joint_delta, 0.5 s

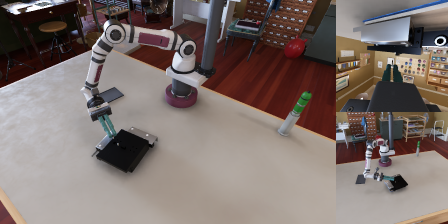R joints 34 66 88 40 106 -8, 441 -18 104, 34 93 -16, -94 34 2, 6. Camera 693 424 652, -59 -43 -68, -60 80 1

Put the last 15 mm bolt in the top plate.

R496539479513499490494
